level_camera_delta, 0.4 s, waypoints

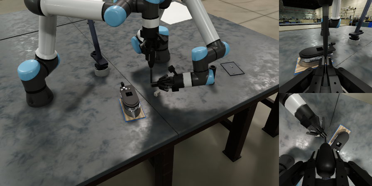R 26 570 1018, -1 100 -1, -71 -1 -70, 35. L 45 747 1016, -98 18 9, 10 0 100, 2. Camera 865, -3 62 78, 100 5 0

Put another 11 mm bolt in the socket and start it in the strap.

R500500500500500500465 L500500500500500500519
